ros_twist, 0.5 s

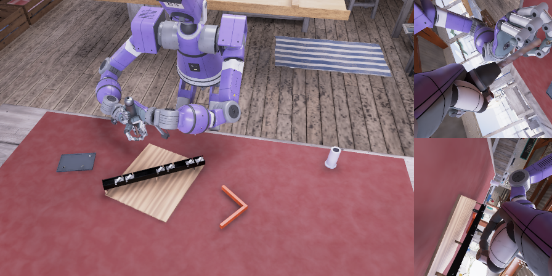R 486 -140 80, 89 38 -26, -40 92 0, 0, tips 18 39 106, 19 51 108, 7 45 64, -10 42 57. L 519 -189 224, 45 -88 -17, 89 46 -3, 0, tips 36 -65 102, 20 -36 70, 6 -35 69, -9 -32 65. Base. Camera 1408 366 1082, -70 -16 -70, -21 98 -1

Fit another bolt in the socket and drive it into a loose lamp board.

right_twist: {linear: {x: 0.000, y: 0.000, z: 0.000}, angular: {x: 0.00, y: 0.00, z: 0.00}}
right_gripper: {position: 0.000}
right_thumb: {thumb_x: 0.000, thumb_y: 0.000, thumb_z: 0.000}
right_index: {index_x: 0.000, index_y: 0.000, index_z: 0.000}
right_middle: {middle_x: 0.000, middle_y: 0.000, middle_z: 0.000}
right_ring: {ring_x: 0.000, ring_y: 0.000, ring_z: 0.000}
left_twist: {linear: {x: 0.016, y: -0.008, z: -0.010}, angular: {x: 0.09, y: -0.01, z: -0.02}}
left_gripper: {position: 0.000}
left_thumb: {thumb_x: 0.000, thumb_y: 0.000, thumb_z: 0.000}
left_index: {index_x: 0.000, index_y: 0.000, index_z: 0.000}
left_middle: {middle_x: 0.000, middle_y: 0.000, middle_z: 0.000}
left_ring: {ring_x: 0.000, ring_y: 0.000, ring_z: 0.000}
cmd_vel: {linear: {x: 0.000, y: 0.000}, angular: {z: 0.000}}
